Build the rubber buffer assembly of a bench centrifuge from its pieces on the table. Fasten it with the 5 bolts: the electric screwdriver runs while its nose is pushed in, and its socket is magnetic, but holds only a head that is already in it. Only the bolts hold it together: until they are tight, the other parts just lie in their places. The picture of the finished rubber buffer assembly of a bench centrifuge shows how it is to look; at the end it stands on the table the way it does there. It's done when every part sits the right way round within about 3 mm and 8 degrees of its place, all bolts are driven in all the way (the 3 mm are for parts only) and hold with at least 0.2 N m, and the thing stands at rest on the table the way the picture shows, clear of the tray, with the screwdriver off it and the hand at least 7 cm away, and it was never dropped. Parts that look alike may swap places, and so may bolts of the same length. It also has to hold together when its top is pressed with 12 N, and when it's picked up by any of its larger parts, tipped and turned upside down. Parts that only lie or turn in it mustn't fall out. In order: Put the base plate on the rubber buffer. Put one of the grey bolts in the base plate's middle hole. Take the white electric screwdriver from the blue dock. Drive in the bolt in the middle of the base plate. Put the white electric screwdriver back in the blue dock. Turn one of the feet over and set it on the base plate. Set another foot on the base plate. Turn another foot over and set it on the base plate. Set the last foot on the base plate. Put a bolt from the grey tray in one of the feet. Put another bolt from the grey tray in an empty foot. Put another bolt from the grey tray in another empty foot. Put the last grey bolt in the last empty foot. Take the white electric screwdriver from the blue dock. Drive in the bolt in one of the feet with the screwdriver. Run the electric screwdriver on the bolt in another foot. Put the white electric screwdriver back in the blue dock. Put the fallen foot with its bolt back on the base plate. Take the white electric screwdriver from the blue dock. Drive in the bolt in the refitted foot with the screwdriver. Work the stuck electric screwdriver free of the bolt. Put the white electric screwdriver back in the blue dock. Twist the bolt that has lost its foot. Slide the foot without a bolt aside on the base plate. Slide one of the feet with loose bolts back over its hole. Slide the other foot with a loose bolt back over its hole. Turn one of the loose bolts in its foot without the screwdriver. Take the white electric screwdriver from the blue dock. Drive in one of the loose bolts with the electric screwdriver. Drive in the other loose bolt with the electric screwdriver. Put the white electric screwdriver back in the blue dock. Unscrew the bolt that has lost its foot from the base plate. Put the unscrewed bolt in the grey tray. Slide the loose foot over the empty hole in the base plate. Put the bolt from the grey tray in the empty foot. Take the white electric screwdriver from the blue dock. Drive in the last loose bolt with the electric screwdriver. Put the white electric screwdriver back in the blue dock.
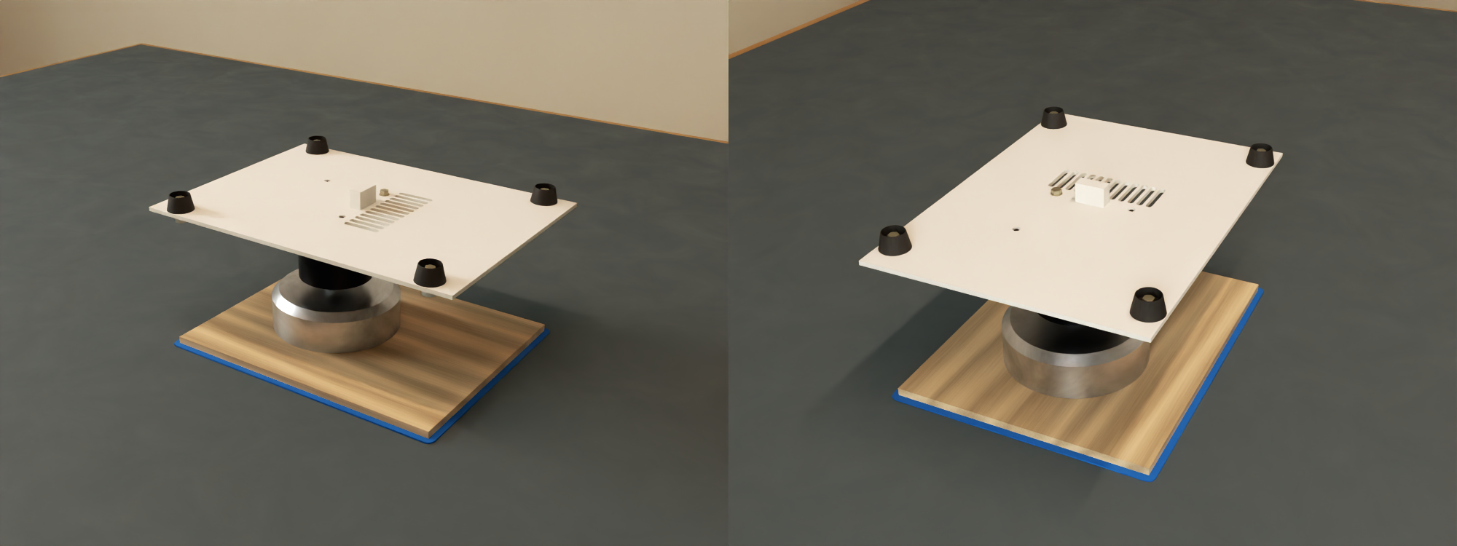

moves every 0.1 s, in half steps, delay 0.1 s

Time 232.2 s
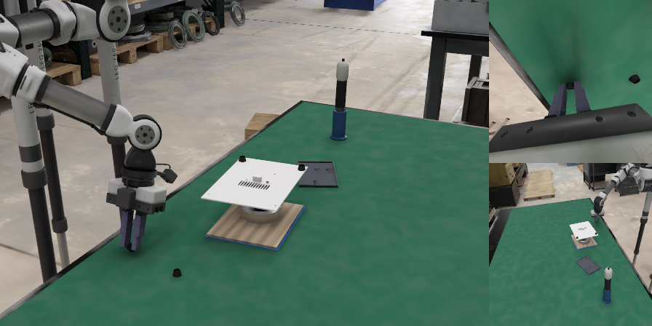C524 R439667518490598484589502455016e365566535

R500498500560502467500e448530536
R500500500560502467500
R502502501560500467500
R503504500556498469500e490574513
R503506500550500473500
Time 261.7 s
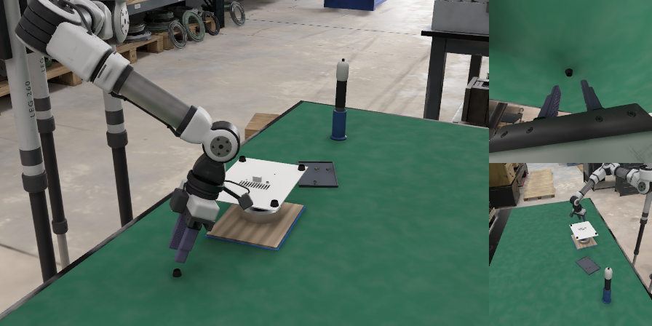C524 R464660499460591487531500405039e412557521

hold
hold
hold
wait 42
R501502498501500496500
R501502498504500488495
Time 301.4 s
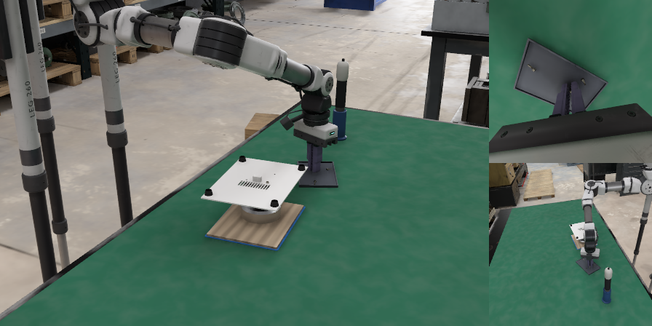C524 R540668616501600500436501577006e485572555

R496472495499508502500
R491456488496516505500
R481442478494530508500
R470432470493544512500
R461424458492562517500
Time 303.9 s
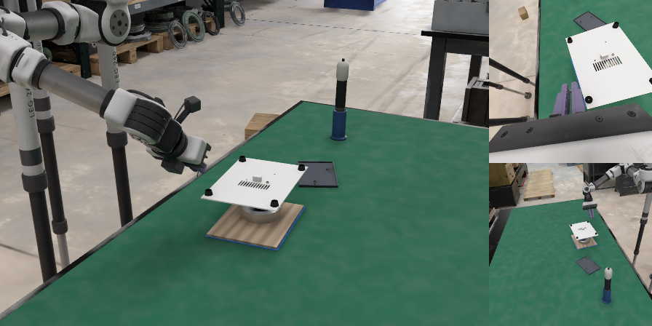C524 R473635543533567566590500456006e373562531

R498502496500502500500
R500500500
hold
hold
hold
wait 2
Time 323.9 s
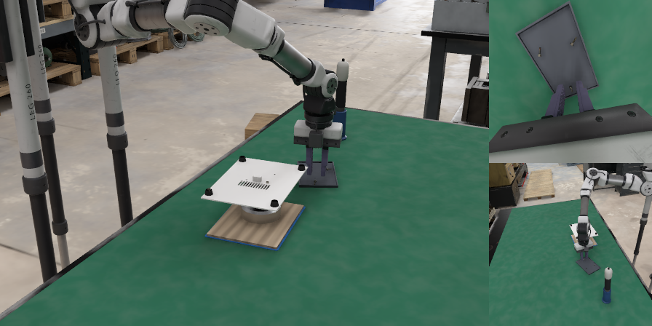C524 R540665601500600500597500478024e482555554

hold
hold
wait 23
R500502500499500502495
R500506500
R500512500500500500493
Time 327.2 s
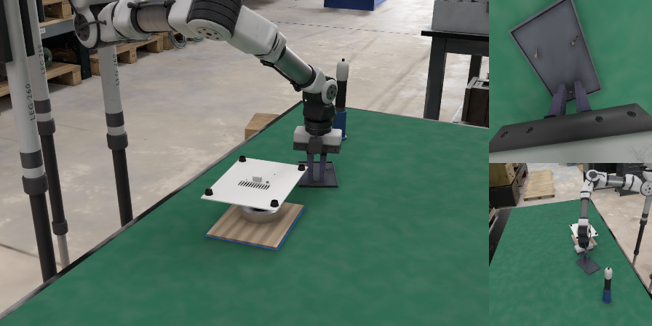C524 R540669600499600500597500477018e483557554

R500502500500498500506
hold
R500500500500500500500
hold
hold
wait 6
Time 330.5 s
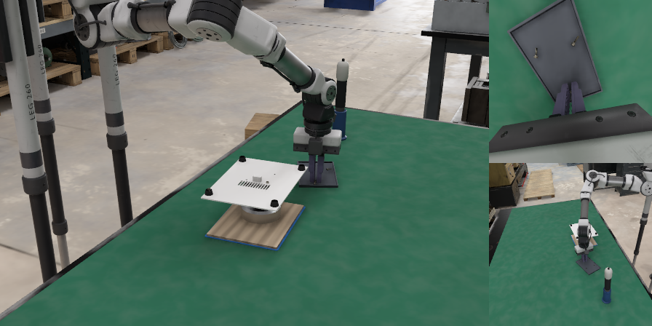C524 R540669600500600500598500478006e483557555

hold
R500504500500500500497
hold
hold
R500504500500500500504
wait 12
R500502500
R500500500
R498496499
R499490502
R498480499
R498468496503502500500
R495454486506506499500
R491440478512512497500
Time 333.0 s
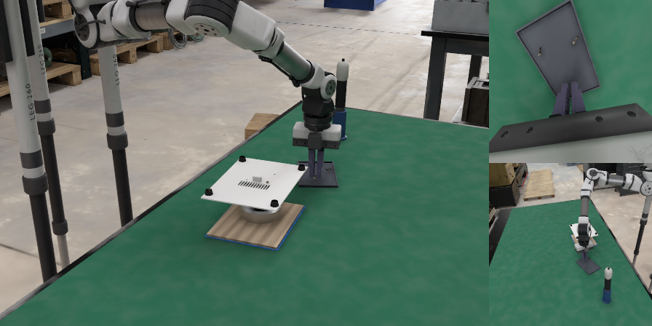C524 R539663600500600502597500476006e480554552

R484428465518516496500
R477420450523522492500
R474420435527526491500
R469426424530528487500
R466436416531530486500
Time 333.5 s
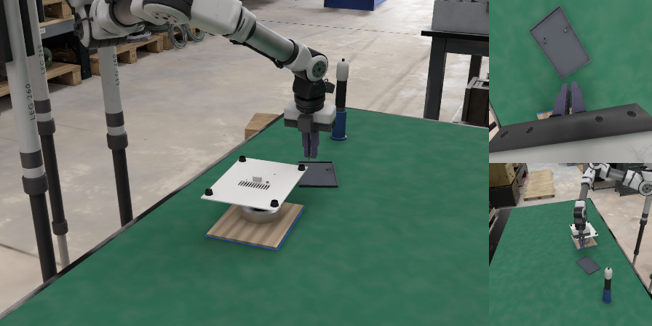C524 R534644586509598520591500458006e457545536

R461446413530532483500
R458458410530532483500
R455470403529530482500
R454478395527530481500
R454484392525530476500
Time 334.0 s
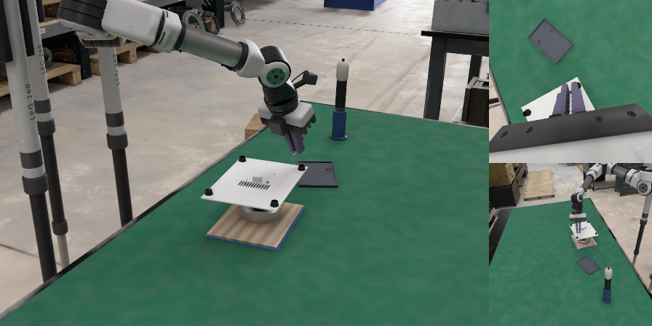C524 R523634563532587538576500436006e421551523

R454490392524530475500
R454498395522530477500
R461506403518528479500
R468514416514522481500
R477516435511516486500
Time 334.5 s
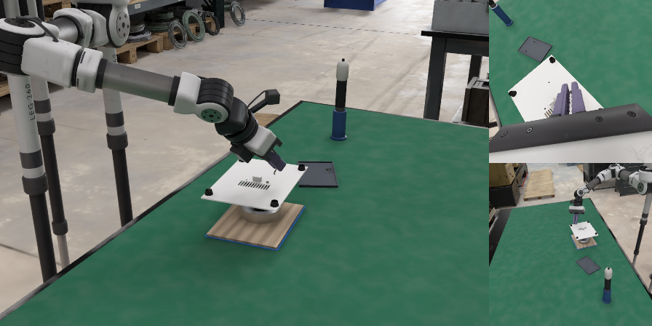C524 R513633538557571541559500419006e392569523

R482512454506510492500
R488508473502506497500
R495504486500502497500
R500504497
hold
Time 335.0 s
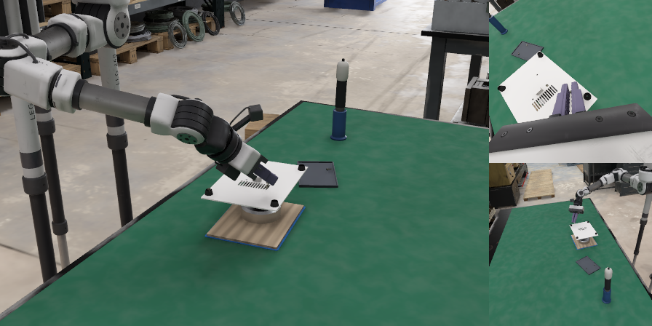C524 R510635531562567541555500416006e387575524

hold
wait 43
R502502494501500498500
R505504486502500497500
R510508477504500495500
R512512474505500494500
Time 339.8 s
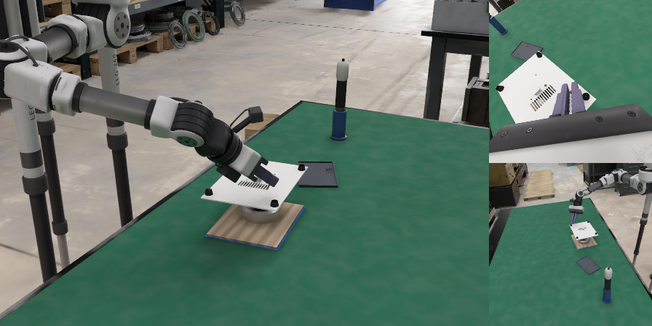C524 R511636529563566541555500416006e388578524

R512516477505500494500
R512516481504500495500
R507512488
R504508495
hold
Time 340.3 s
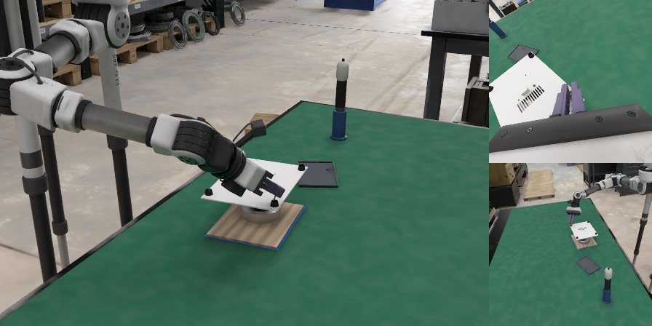C524 R514639525565562543555500416006e390584524

R500502500
hold
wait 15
R500502500
hold
R501504498
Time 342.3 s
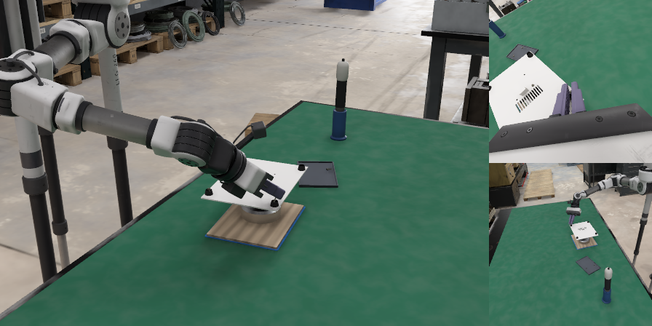C524 R514640525565562543555500416006e390585524

hold
R502502501
R502502501
hold
hold
R502500501
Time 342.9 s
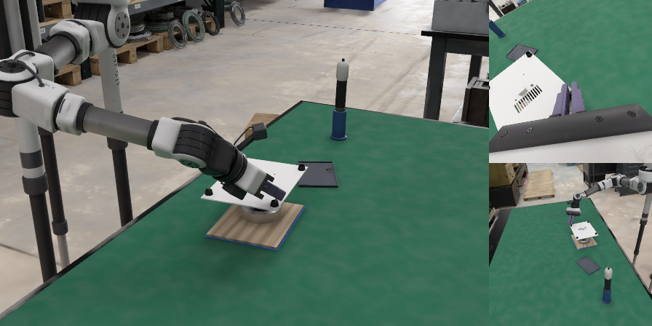C524 R514640525565562543555500416006e390585524

R502500501501500498500
R502500501504500491500
R501498498510500483500
R498498499514500478500
R498498499516500475500
R496498499516500475500
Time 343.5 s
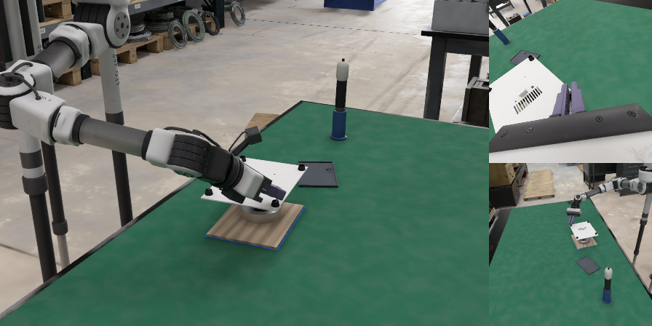C524 R514640525572551547555500417006e387597528

R495498496516500475500
R495498496516500475500
R496500495516500475500
R495500496515500476500
R497502498513500480500
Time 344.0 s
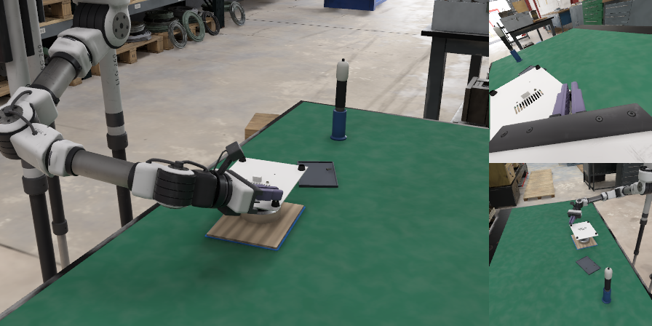C524 R513639524580527553555500417006e386614535

R497502498507502488500
R500504497
R501500498500500500500
R503500500
hold
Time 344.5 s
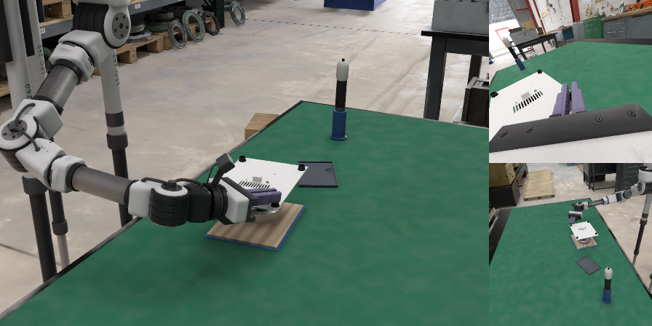C524 R513640523582518554555500416006e387618537

hold
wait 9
R500502500
R500504500
R499506502
R499506502500500500514
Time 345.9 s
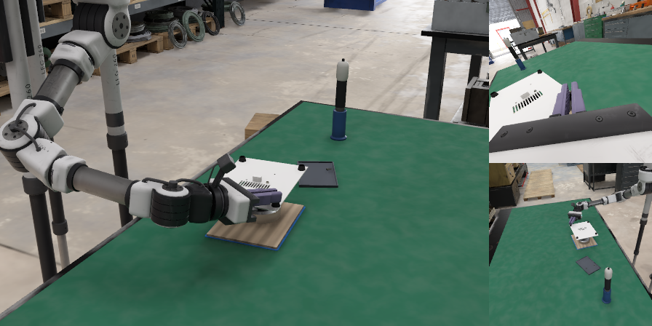C524 R513640523582518554555500416006e387618537

hold
hold
hold
hold
hold
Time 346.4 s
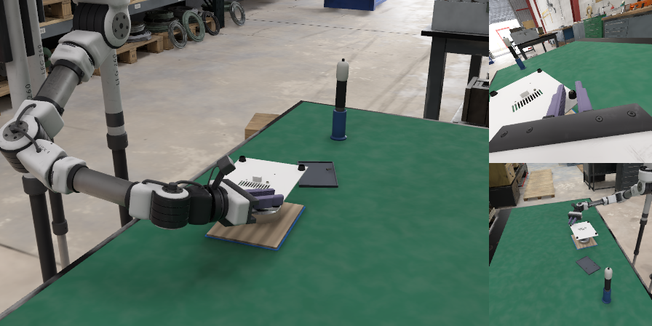C524 R513641523582518554555500416020e387618538

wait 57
R502498501
R502496501
R500490500
R500486500
R500480500e495484494
R499474502
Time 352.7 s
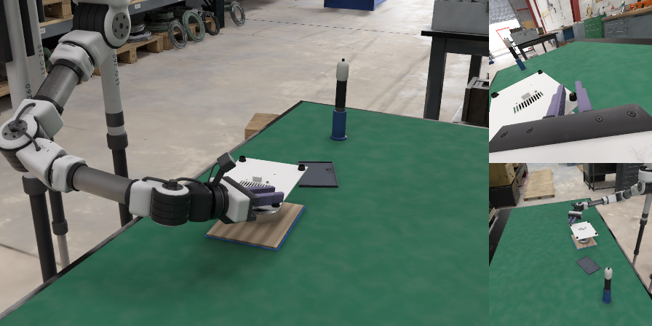C524 R513639524582518554555500416020e386617537

R499472502
R500472500
R498476499
R500480500
R500486500
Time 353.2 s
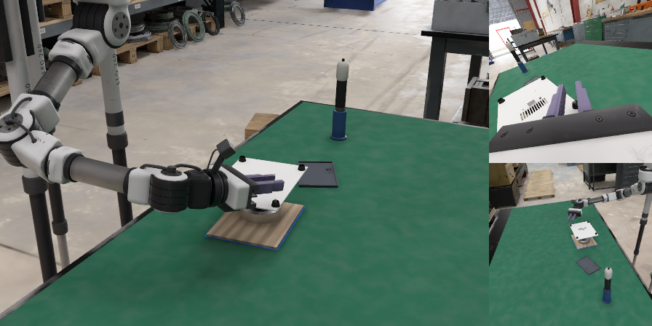C524 R512632524582518554555500416020e385613536

hold
hold
hold
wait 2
B497497500
B489489500
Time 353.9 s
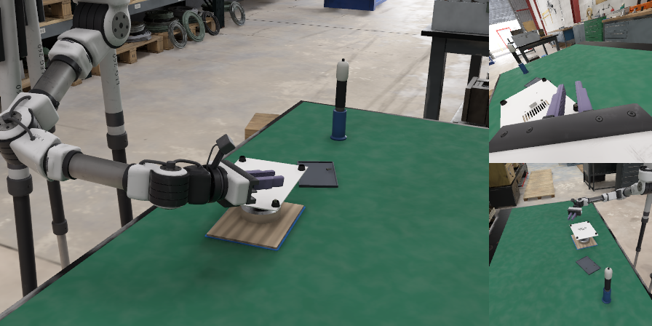C524 R512631524582518554555500416020e384613535

B479479500
B472471500
B470468500
B473471501
B480479501
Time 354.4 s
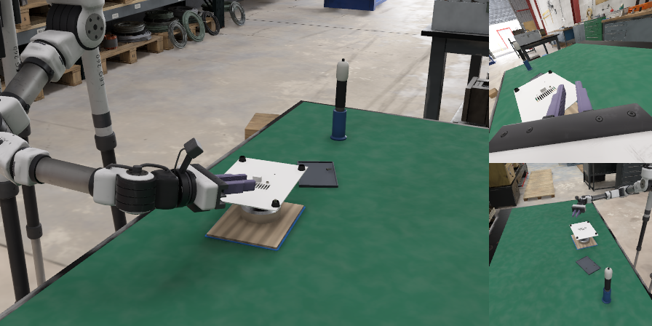C524 R495631518582518554555500416020e368613529

hold
hold
hold
hold
hold
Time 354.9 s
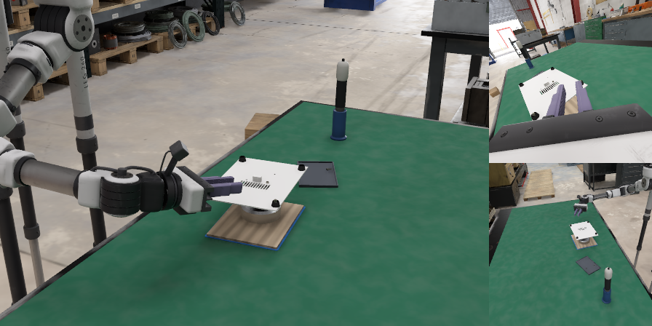C524 R493631517582518554555500416020e365613529

hold
hold
hold
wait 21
R506500509499496502500
R513498520498492503500
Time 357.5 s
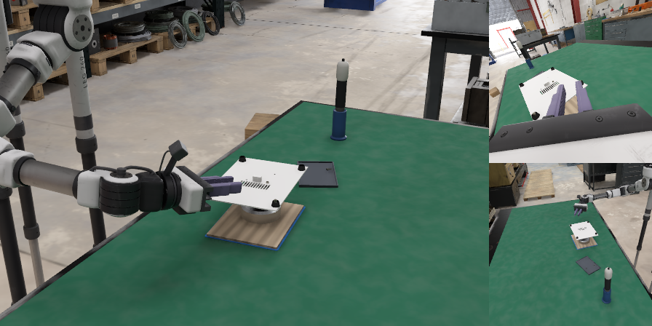C524 R492631517582518554555500416020e365613528

R522496537494480508500
R528496549492468511500
R538494566485450516500
R544494578478438519500
R550492590473428519500
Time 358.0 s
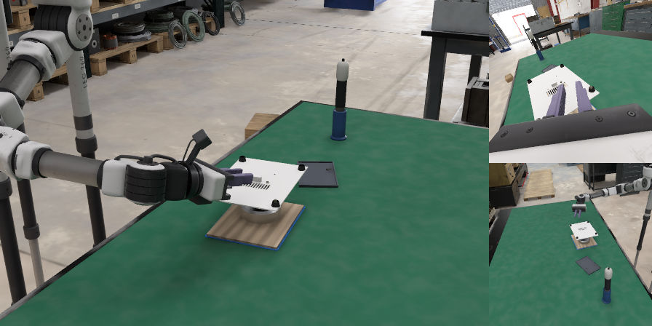C524 R499630529563530572576500435020e382603519

R552496594470424517500
R555502597466420512500e679426495
R555512597464420508500
R554514594463420502500
R554512591463422499500
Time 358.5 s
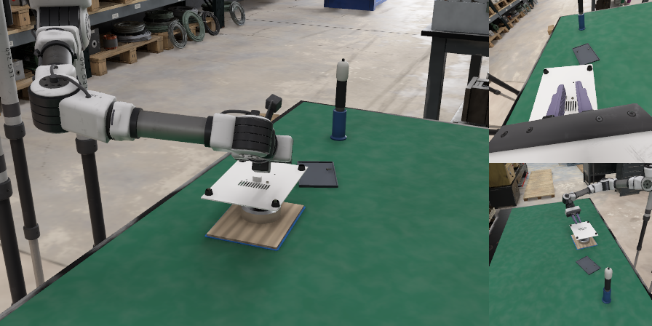C524 R512631552504557582600499496020e425586520

R552514590463422492500
R550518590466422489500
R547524591468422483500
R546528588468422479500e604466591
R546532588472420474500
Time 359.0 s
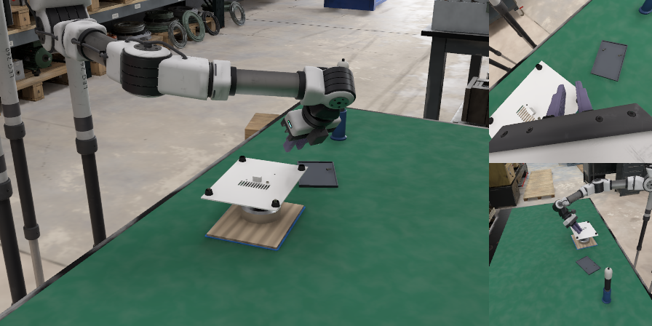C524 R525635575464580549580499560020e458578541

R548530586476420472500
R546536585480422470500
R548538582485422466500
R544544578489422464500
R542548574495422464500
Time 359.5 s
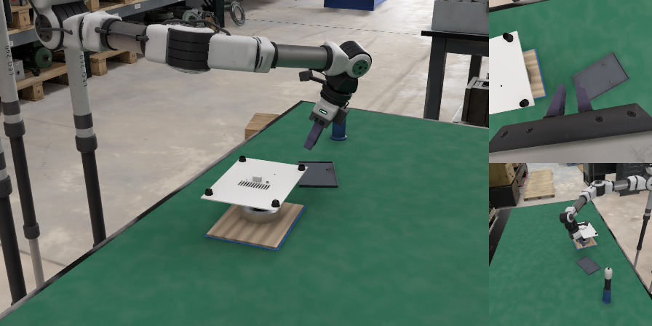C524 R536644596468594508523500597020e473575560

R537558571499424464500
R533568565504428465500
R528568556506438472500
R525560544507452478504
R518546529506466485500
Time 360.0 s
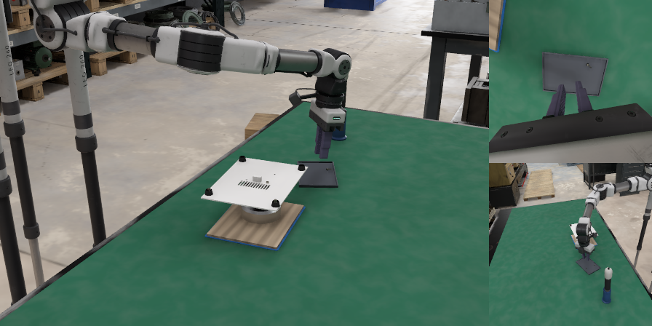C524 R545659612494600497463501593020e475580566

R510534517506480489500
R504518508504490495500
hold
hold
hold
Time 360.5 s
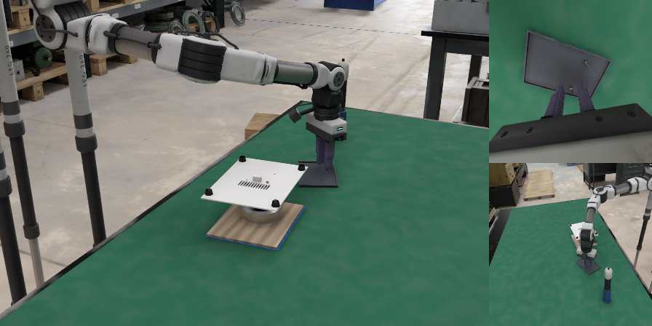C524 R546665616501600500451501587024e475583566

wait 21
R500502500500500500495
R501506498
R503512500500500500493
R503516500500500500504
R502520501500500500504
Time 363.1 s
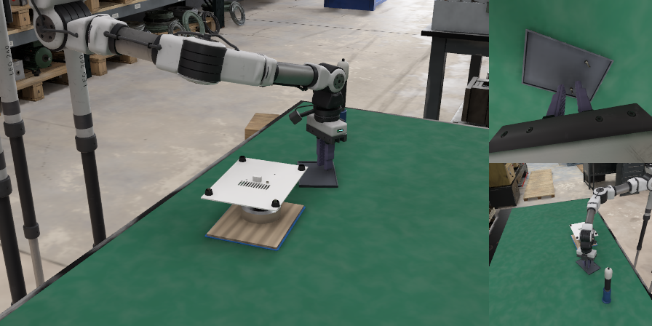C524 R547667616500600500451500587017e475584566

R501516498
R500510500
R500504500
R500502500
hold
hold
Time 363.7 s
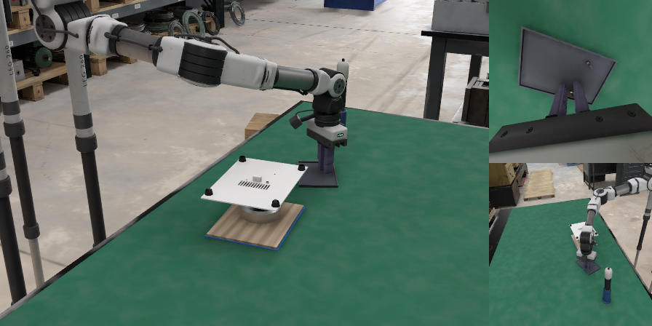C524 R547669616501600500451500587014e475585567

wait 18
R500502500500500500495
hold
R500502500500500500495
R500502500500500500497
R500502500500500500497
hold
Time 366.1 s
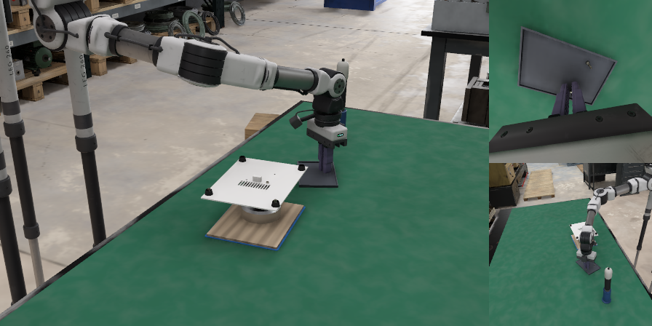C524 R547669616500600500451500587008e475585567

hold
hold
hold
R500502500500500500497
hold
hold
R500502500500500500504
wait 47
R494500501
R484498508
R468492516
R450486527
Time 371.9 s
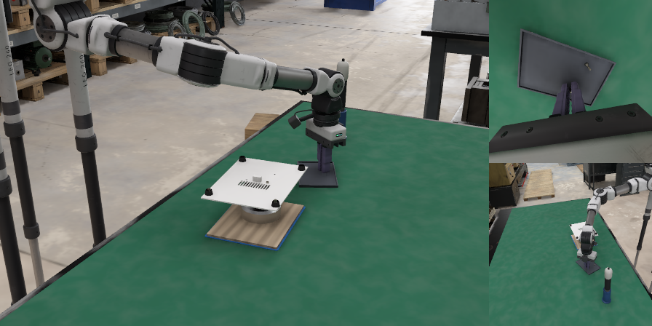C524 R545669617500600500451500587006e474584565

R436482535
R431482538
R439486534
R455490523
R473494512
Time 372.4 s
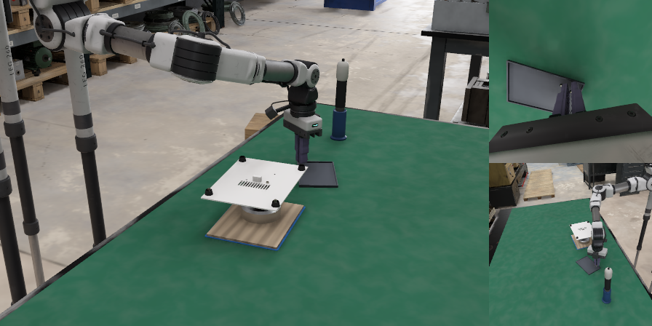C524 R530665625501600500451501587006e472581560

R488498506
hold
hold
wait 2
B500501500
B498506500
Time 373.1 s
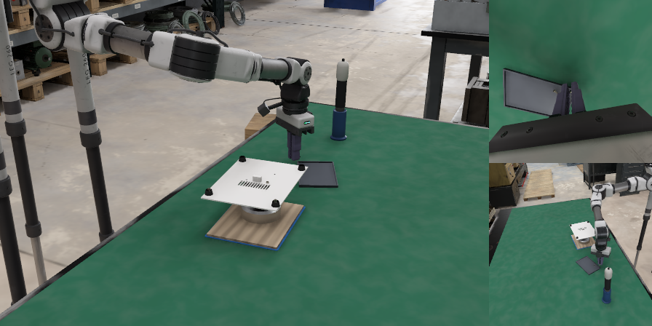C524 R527665626500600500451500587006e472580559

B495514500
B492522500
B490529500
B488534499
B487539499
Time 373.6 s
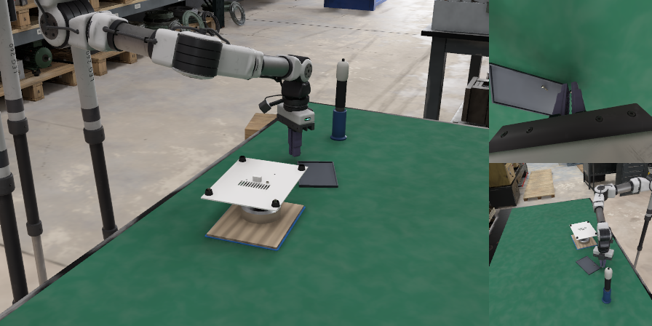C524 R528664634500600500451500587006e473580567

B486542499
B485543500
B485542500
B485541500
B487537499
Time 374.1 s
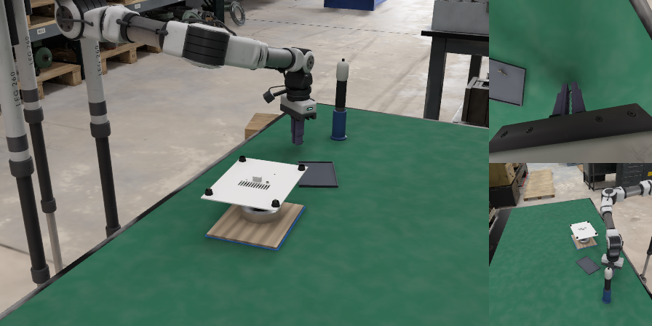C524 R532665657500600500451500587006e476580593

B489533499
B491526500
B493519500
B496511500
hold
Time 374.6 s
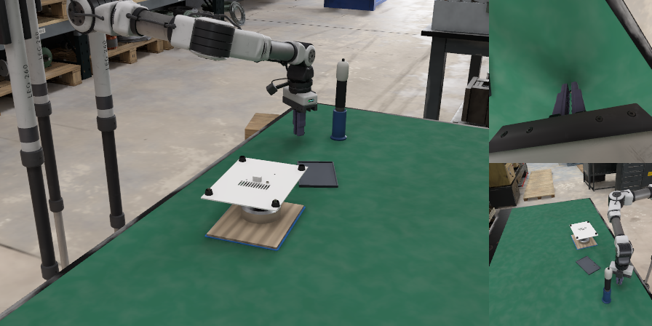C524 R534665671500600500451501587006e478580605

hold
hold
hold
hold
hold
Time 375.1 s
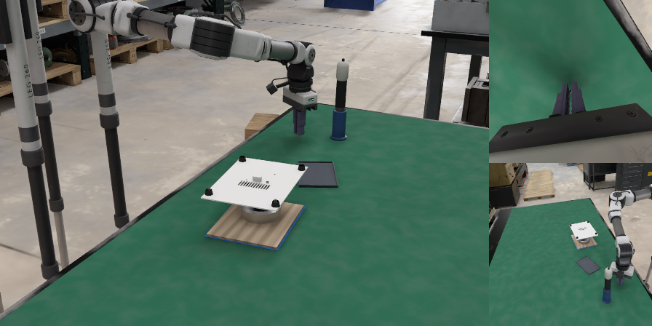C524 R534664672500600500451500587006e478580605

hold
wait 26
R500498500
R500496500
R500492500
R499486502
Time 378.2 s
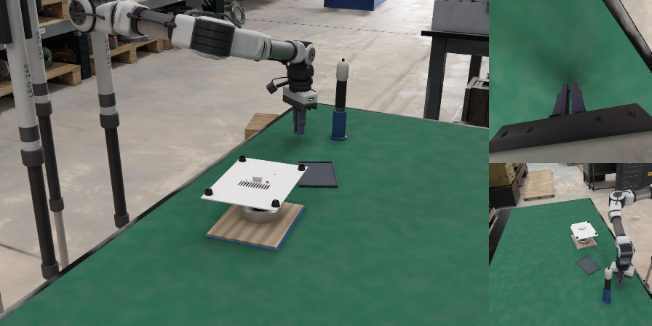C524 R534664672500600500451500587006e478580605

R492476501499506502500
R482462501498514503500
R464450501498530506500
R450442500497544510500
R432436494498562516500
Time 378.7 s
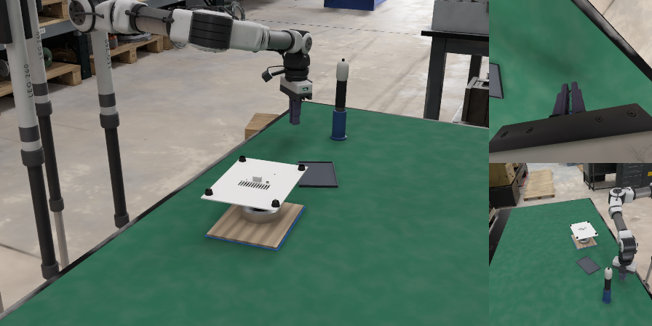C524 R528654672497600498468500595006e477574602

R420430490497574520500
R411430478500584523500
R410432467504590525500
R409436451506594525500
R409440441510594523500
